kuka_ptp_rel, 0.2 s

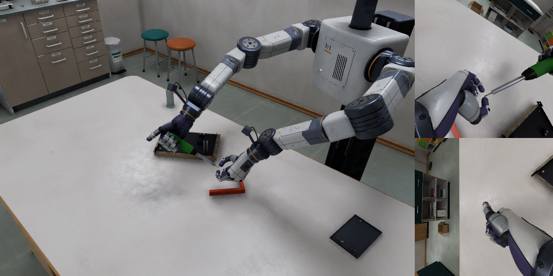R joints 88 -3 -108 33 79 -31 155, 849 61 218, 62 75 -24, 40 -56 -72, 0, tips 54 100 78, 23 34 62, 5 29 64, -11 31 69, -28 42 75. L joints 93 31 -129 96 19 -37 -168, 656 87 87, 42 -75 -52, -65 -64 40, 5, tips 18 -32 106, 18 -62 107, 6 -44 74, -10 -40 66, -21 -39 59. Torso joints 670. Base. Camera 1034 867 856, -32 -74 -59, -92 39 0

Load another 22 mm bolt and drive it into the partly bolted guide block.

R: PTP_REL {A1 0.30, A2 0.29, A3 0.29, A4 0.19, A5 0.25, A6 -0.27, A7 -0.45}
L: PTP_REL {A1 0.16, A2 0.61, A3 -0.09, A4 0.69, A5 -0.32, A6 -0.13, A7 0.05}
L: GRIP(4.9)
